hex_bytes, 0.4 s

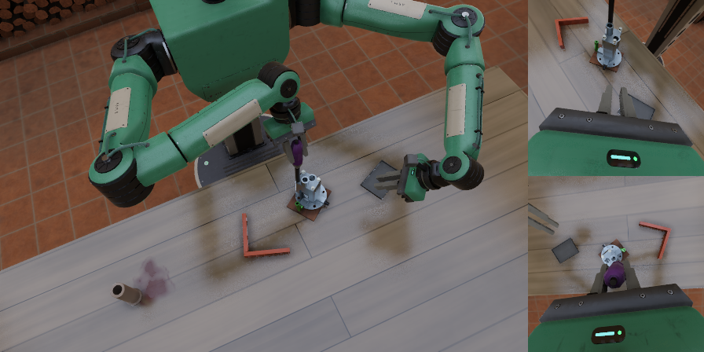R 8 800 471, 16 94 -30, -88 0 -47, 28. L 225 904 435, -67 70 25, 35 0 94, 15. Camera 1062, -8 88 46, 100 9 0

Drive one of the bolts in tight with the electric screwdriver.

7EC7FF833800800800FFF800801800800800800DDE
